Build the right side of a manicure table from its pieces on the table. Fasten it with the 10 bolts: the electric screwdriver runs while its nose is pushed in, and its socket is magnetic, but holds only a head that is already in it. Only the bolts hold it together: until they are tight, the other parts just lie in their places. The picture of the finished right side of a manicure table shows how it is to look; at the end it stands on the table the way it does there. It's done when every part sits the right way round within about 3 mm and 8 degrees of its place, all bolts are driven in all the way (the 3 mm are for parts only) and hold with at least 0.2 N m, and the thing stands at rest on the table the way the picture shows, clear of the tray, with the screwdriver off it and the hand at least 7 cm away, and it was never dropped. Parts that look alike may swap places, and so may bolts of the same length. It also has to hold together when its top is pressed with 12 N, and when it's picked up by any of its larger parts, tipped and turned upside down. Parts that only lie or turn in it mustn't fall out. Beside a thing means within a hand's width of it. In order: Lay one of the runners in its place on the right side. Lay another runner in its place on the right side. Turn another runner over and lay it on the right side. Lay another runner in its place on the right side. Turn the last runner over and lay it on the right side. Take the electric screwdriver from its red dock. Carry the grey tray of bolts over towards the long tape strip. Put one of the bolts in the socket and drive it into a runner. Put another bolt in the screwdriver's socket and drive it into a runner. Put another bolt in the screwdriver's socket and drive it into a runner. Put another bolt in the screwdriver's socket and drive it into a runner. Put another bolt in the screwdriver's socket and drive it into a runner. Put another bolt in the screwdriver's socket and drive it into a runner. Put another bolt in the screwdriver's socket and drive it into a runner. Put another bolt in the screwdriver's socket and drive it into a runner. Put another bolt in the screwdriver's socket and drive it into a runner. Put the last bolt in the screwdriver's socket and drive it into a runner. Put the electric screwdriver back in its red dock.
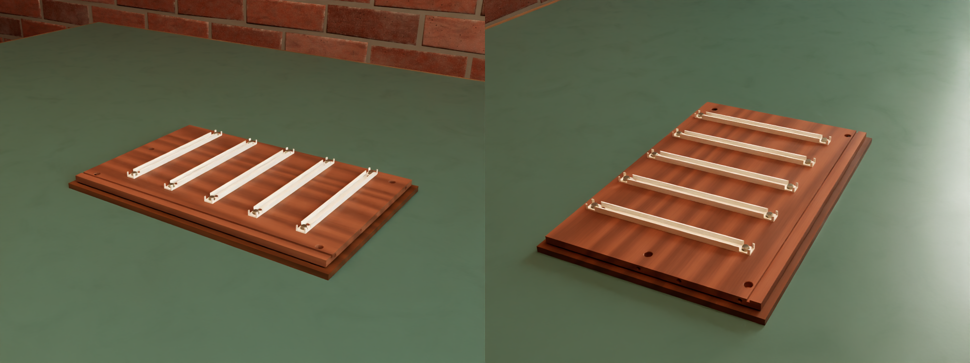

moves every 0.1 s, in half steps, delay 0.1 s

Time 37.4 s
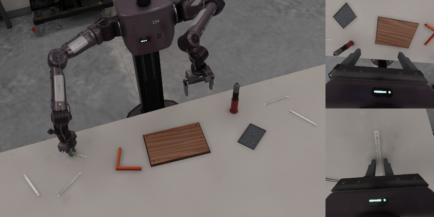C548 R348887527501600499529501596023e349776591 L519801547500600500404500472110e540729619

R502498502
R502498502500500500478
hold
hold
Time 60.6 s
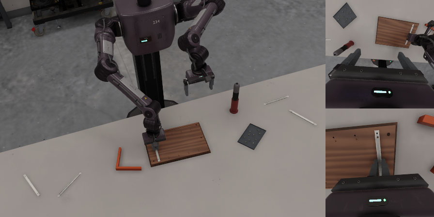C548 R461884526500600500403500476009e411776567 L519801547500600500404500472110e539729619

R498502504 L510506505500504500460e498496502
R498500504500500500517 L523512508500508500460
L543518513500514500500e515492515
R498498504 L562530519500520500460
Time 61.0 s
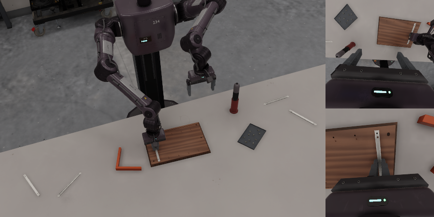C548 R461884526500600500403500477009e411775567 L523803548500600500403500476096e541729621

R498494504 L576536522500524500467
R498486504 L584542523500528500500e540514519
R500470502 L586544525500528500500
R498458504 L584542525500528500500
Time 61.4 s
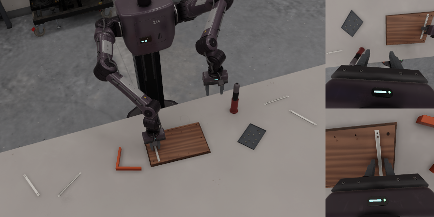C548 R461882526500600500403500477026e410775567 L540812552500600500400500496056e549729626

R498454504 L582544525498528500500
R500460504 L582544525498528500500e539530513
R500470502 L582544525500530498500e539540509
R498482502 L582544525500530498500
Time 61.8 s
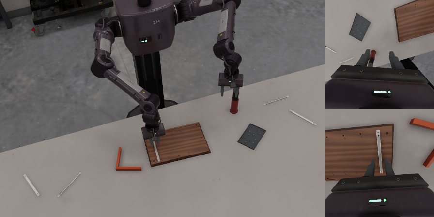C548 R461873527500600500403500476026e408769567 L559822557500600500402500518056e559734631

R498492502 L582544525500528500500e535542507
L581542528500528500500
L581544532500528500500e529542510
L577544538500528498500e531546516
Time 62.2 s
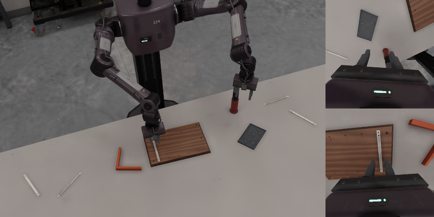C548 R462871527500600500403500476026e407768567 L578832562499600500408500540056e568742635

L574542544500528498500
L570538548500530500500e528538524
L567538553500528500500
L565542557498528498500e525536530
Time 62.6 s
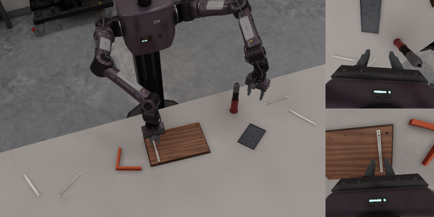C548 R461871527500600500403500476026e407768567 L595842572499600500419499559056e575750641

L563540559498530498500e525542532
L563540561500528500500
L563540559500528500500e516536523
L563542559500530498500
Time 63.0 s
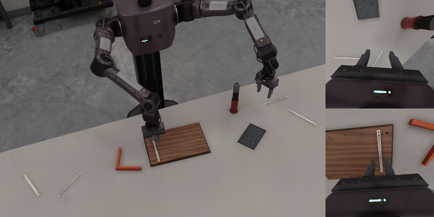C548 R462871527500600500403500476026e407768567 L610852585499600500434500575056e581758650

L565542559500528498500e509534513
L563540557500528500500e507538507
L559544557500528500500
L552546552500524498500e502538498
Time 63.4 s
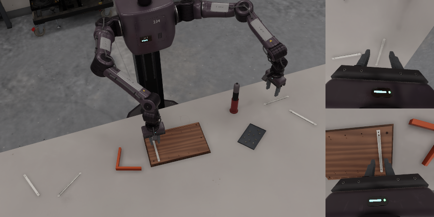C548 R461872527500600500403500476026e407768567 L625862598499600500453500588056e584766655

L541544541500518498500
L529540530500514500500
L513530515
L504520506e495524484
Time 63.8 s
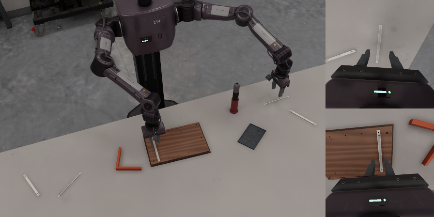C548 R462871527500600500403500476026e407768567 L634872606499600500465499594056e584772655

hold
hold
hold
hold
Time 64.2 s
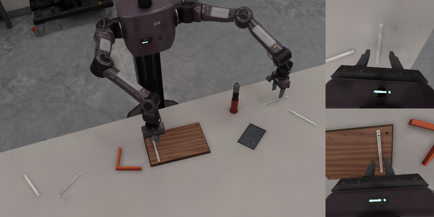C548 R461871527500600500403500476026e407769567 L634874606499600500465500594056e584775654

hold
hold
hold
hold
hold
L496498502
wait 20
L496500502500502498466
L498508502
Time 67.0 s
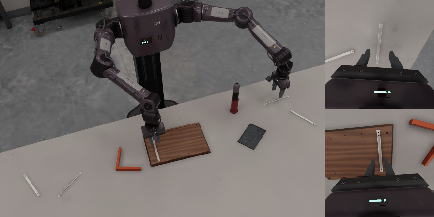C548 R461872527500600500403500476026e407769567 L634874606499600500465500594056e584775654

L500518500
L502530500
L502536500498502500500
L502536500
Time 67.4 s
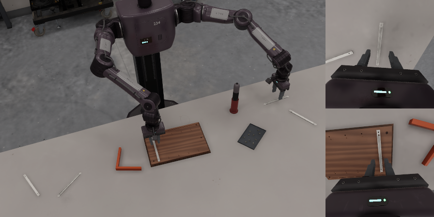C548 R461872527500600500403500476026e407769567 L635879605500600500466500594047e583778652

L502528502
L500520500500500498500
L496512502
L494506502
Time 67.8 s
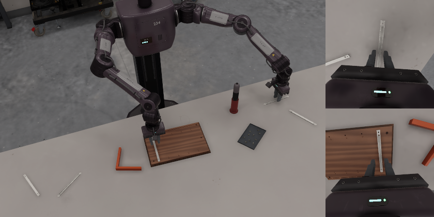C548 R462872527500600500403500476026e407769567 L636886605500600500466500594022e581783648

L496504504
hold
L498500502
hold
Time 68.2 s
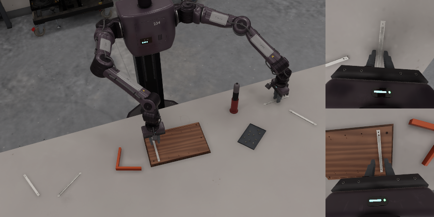C548 R461872527500600500403500476026e407769567 L636888605500600500466500594022e581784648

L496498502
L494498502500500500478
hold
hold
hold
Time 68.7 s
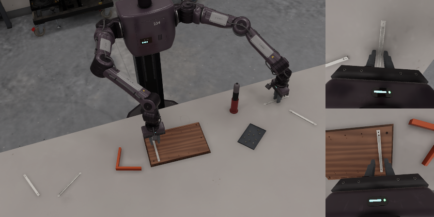C548 R461872527500600500403500476026e407769567 L636888605500600500466500594021e581784647

hold
hold
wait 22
R494496504 L496494502
R485494509 L496488502
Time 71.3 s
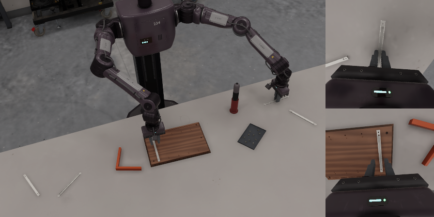C548 R461872527500600500403500476026e407769567 L636888605500600500466500594009e581784647

R469490519 L496478504
R451486534 L496462504
R433484544 L492452501
R420484551 L485450491500496500500
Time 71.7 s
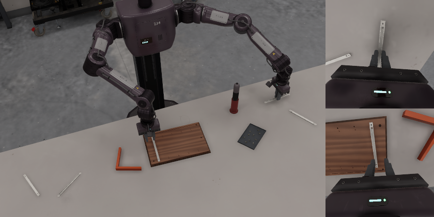C548 R454869532500600500403500476026e398766568 L636882605500600499466501594009e582781649

R412482555 L476456478500490500500
R410480557 L463470459500484500500
R413480559 L449484442500480500500
R413480559e417488543 L442492428500476500500
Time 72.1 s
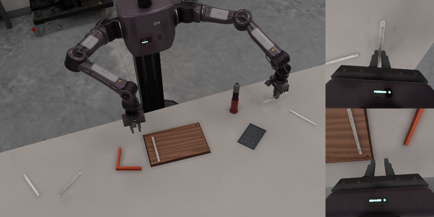C548 R435865544501600500403501477026e377763573 L630875598500600499458501591009e582777650

R416482557 L438498423500474500500
R426484550 L433500421500472500500
R439486541 L431498421500472500500
R456490528 L434496423500472500500
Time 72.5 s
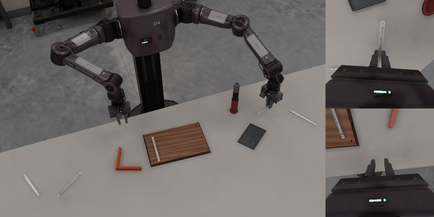C548 R417861556501600500403501477026e357762584 L616874580500600500440500580009e578778641

R475494516 L436496425500472500500
R491498507 L436494425500474500500
L432494427500474500500
L428498434500472500500
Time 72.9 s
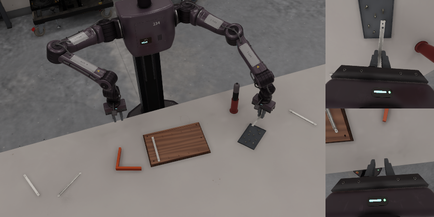C548 R413860559500600500403500477026e351763589 L602874562500600500424500565009e569781627

L423498442500472500500
L414498457500472498500e466498471
L407496471498472498500
R500498504 L404498484498472500500
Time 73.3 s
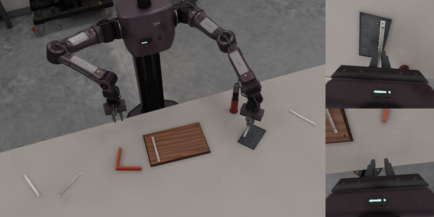C548 R413861558500600500403500477026e351763589 L584874549501600500412501547009e558782616

L401500490500472502500
L399500490500472502500e487498489
L399500490500470500500e483490483
Re506496496 L399498490500470500500
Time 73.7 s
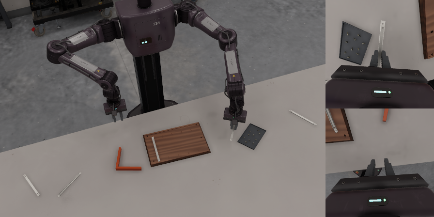C548 R413860559500600500403500477026e351763589 L562874546501600500404501527009e559781617

L399498490500472502500e466496475
L399496488500472502500
L401498488500472500500e453502468
L399498486500472500500e447494466
